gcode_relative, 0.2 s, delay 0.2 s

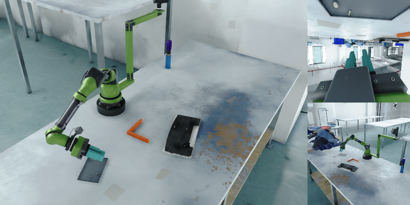R 307 -393 100, 79 46 -41, -57 80 -20, 20. Camera 996 -1009 1005, -47 68 -56, 81 58 3

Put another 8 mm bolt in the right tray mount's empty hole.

G91 G1 X-6.0 Y-15.9 Z-30.2 A2.9 B1.1 C-1.3 S20.0
